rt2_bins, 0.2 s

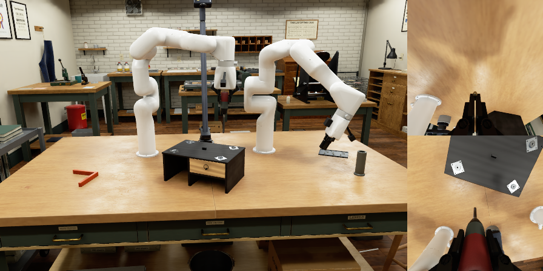R 262 81 339, 0 -3 -100, -21 -98 3, 36. L 345 552 123, -11 -42 -90, 99 -14 -5, 2. Camera 1756 -84 585, -96 4 -27, 5 100 -1

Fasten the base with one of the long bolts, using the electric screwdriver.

0 128 128 128 128 128 128 255 141 101 133 110 109 85 255
